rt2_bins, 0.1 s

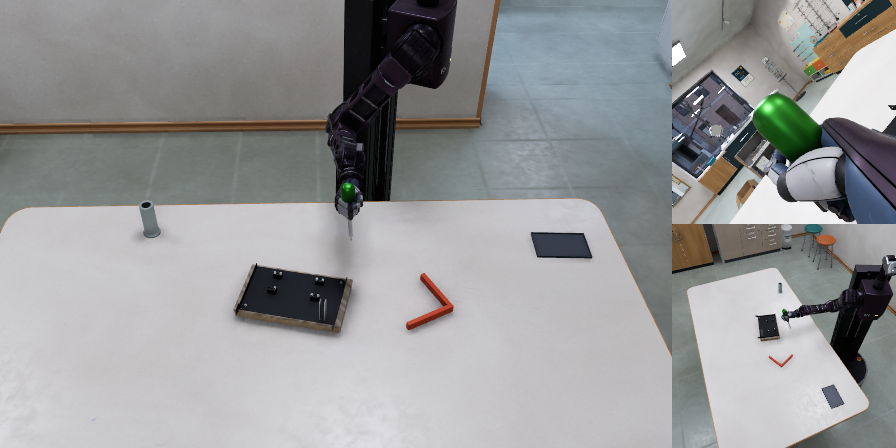R 113 -598 241, 87 -49 -6, -49 -87 -6, 0, tips 29 54 86, 17 31 57, 5 30 57, -8 27 54, -18 26 51. Base. Camera 568 -1790 1328, -30 69 -66, 91 41 1

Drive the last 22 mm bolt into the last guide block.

0 113 117 130 117 125 124 255 128 128 128 128 128 128 128 128 128 128 128 128 128 128 128 128 128 128
